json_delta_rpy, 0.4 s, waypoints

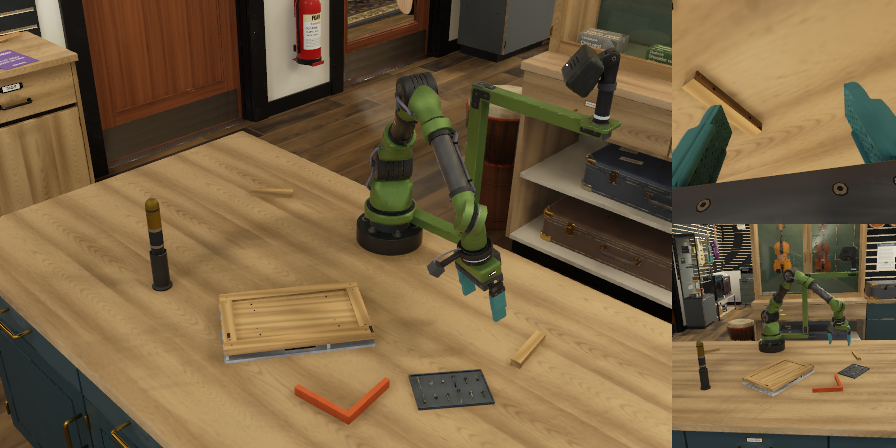R 172 411 99, -25 7 -97, -29 -96 0, 92. Camera 1329 1145 1051, -61 -61 -50, -71 70 0

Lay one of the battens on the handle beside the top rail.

{"arm": {"position": {"x": -7.6, "y": 38.1, "z": -14.5}, "rotation": {"roll": 1.4, "pitch": 5.5, "yaw": 9.4}, "grip": 0.57}}
